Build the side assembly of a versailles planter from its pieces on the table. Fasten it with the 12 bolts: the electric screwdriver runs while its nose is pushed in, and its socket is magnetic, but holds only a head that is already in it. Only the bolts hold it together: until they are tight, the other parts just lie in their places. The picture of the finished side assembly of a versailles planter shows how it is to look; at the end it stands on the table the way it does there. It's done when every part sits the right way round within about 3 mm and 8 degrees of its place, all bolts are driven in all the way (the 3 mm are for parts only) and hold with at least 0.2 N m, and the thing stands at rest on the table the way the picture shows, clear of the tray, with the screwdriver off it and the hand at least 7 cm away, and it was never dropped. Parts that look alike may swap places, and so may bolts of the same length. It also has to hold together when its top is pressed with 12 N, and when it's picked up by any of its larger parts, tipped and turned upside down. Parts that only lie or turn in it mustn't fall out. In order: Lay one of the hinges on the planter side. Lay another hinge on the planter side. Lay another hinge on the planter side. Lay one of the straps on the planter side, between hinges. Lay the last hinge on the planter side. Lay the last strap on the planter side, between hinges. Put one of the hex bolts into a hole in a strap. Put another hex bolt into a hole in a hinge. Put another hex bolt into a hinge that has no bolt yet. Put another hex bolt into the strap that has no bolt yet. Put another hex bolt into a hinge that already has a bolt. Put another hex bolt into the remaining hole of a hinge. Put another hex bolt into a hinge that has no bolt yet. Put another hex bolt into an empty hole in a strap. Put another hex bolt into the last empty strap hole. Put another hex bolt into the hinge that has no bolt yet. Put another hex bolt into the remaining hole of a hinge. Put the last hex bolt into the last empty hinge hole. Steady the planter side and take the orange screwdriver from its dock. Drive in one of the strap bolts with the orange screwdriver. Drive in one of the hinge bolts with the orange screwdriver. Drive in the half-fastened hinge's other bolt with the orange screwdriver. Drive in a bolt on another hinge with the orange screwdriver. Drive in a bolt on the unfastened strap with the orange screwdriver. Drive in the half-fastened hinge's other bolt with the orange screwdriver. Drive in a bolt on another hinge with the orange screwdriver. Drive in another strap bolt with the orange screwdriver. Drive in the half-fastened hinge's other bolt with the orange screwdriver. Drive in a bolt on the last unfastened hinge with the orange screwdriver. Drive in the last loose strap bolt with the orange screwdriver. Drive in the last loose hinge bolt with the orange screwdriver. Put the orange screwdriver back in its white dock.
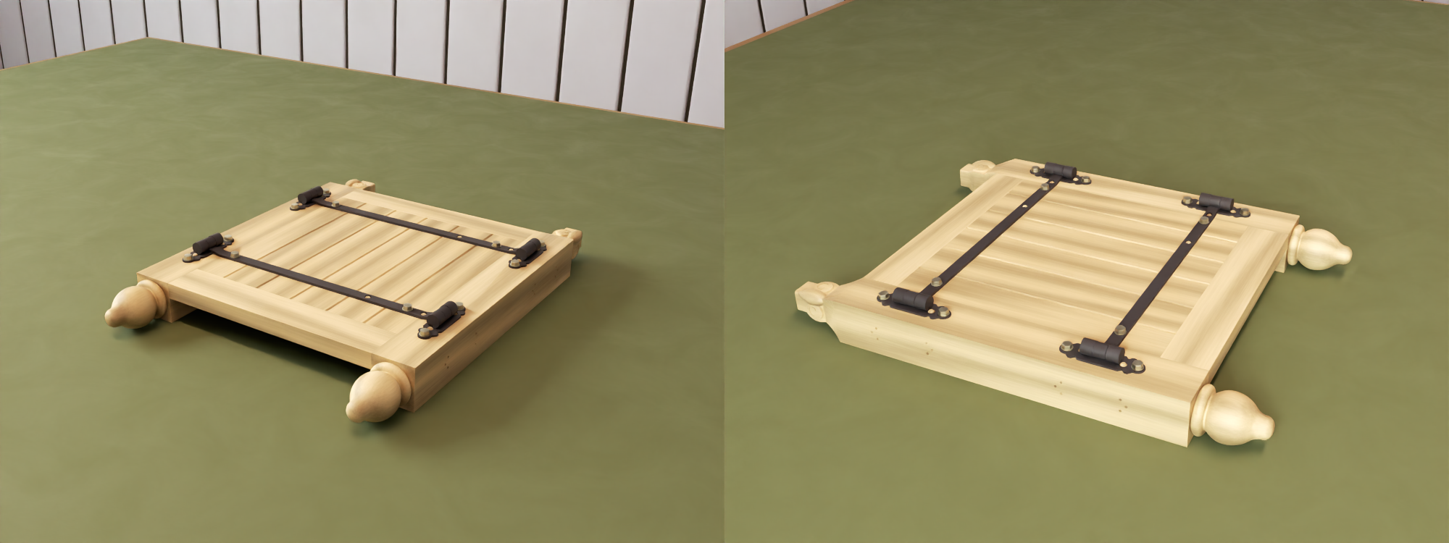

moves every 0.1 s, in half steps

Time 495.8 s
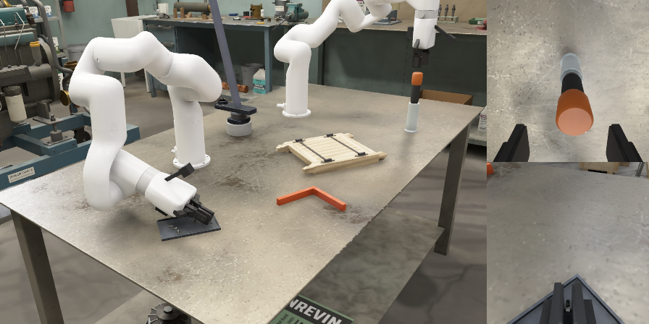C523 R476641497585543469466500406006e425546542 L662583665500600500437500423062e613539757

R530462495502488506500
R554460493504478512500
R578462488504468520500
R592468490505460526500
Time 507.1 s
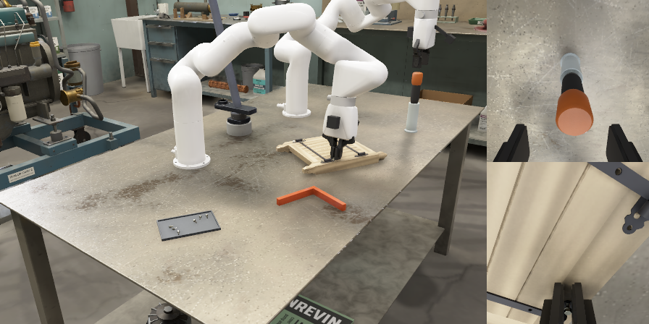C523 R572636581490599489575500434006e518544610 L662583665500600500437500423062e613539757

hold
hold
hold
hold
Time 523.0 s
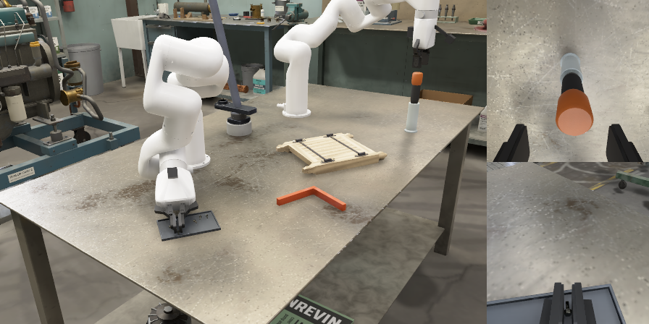C523 R458642489515543411401500484006e471550536 L662583665500600500437500423062e613539757

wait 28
R500502500
R500490502502500500500
R502476504506498502500
R514462516516494504500
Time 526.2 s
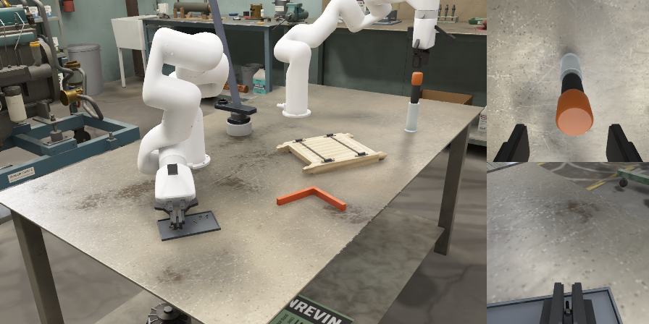C523 R459639489516546412402500482006e471546538 L662583665500600500437500423062e613539757

R529458531530490507500
R543460543540484511500
R549464551546480513500e454348681
R555472559550480515500
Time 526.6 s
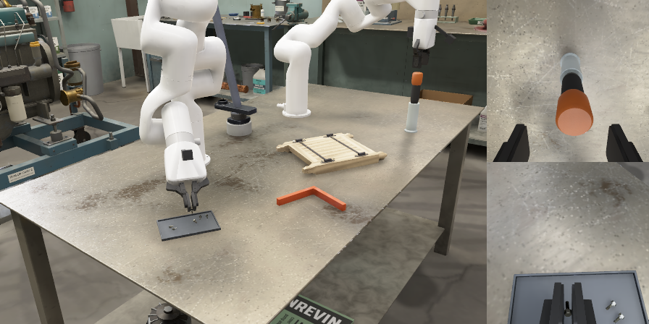C523 R467632497520566428404499472006e468518563 L662583665500600500437500423062e613539756

R562474563550478517500
R566484572550476519500
R574482576549474523500
R578482582547472525500
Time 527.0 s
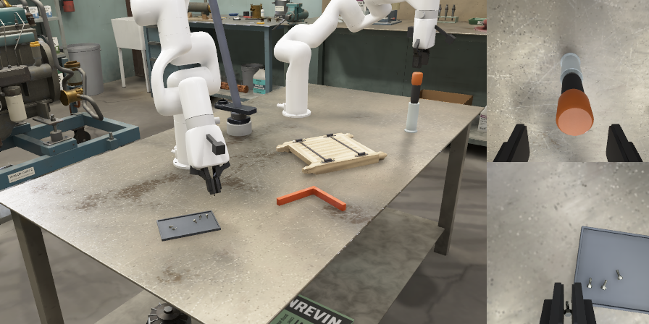C523 R483628514517591462412497453006e447506600 L662583665500600500437500423062e613539756

R578480580543470527500
R574484580539472525500
R578488580533472525500e490502492
R578492582529472523500
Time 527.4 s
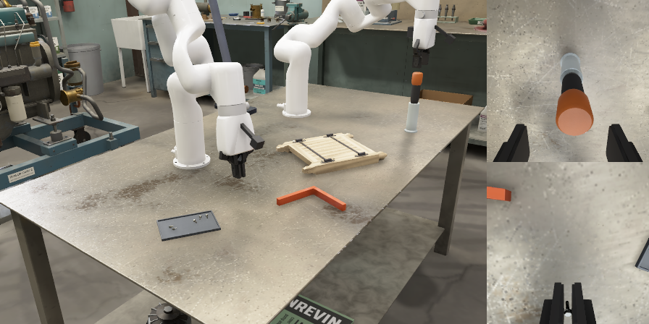C523 R498625531505599488424496435006e441507607 L662583665500600500437500423062e613539757

R574492580523472521500
R576490582518472518500
R572494582514474516500
R574494584512472514500
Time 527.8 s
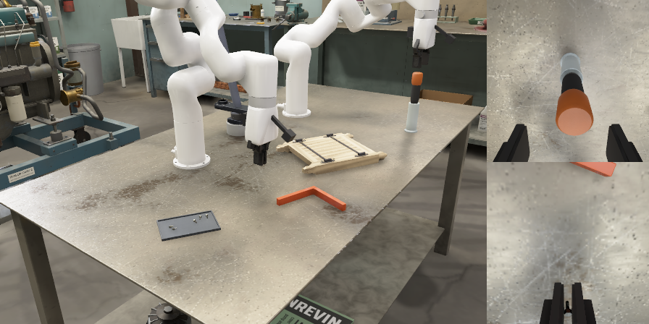C523 R513624549493600499440495420006e445507604 L662583665500600500437500423062e613539757

R574494582508472510500
R574492582504472504500
R572494586502472502500
R572494586502472500500
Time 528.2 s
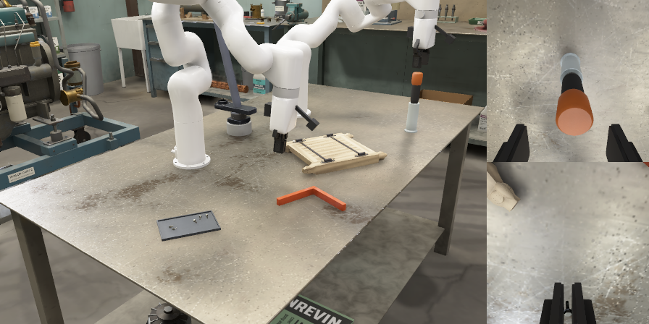C523 R528622567489599500458495410006e450506602 L662583665500600500437500423062e613539757

R570496584502474500500
R570496582500474498500
R568500580500472498500
R568502582500470500500
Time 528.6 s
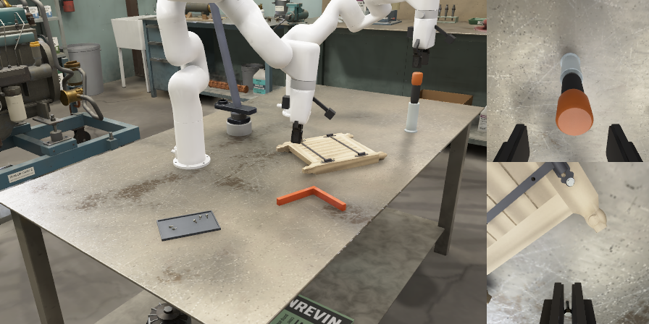C523 R541622582490599498474495404006e457506601 L662583665500600500437500423062e613539757

R566502582502472500500
R568500586502472500500
R566498582500472500500
R568496586500470498500
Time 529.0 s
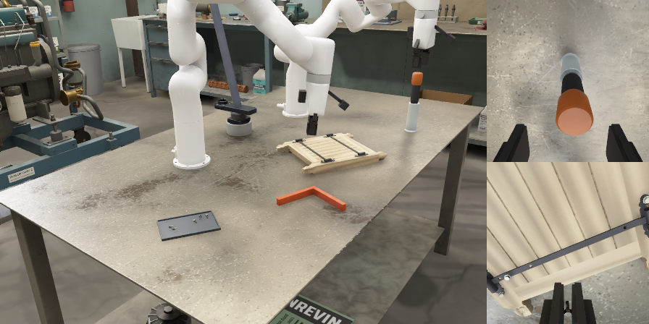C523 R555622600490599496495496400006e469507601 L662583665500600500437500423062e613539757

R564498584500472498500
R564504584500474500500
R566508588500472500500
R564514580500472500500
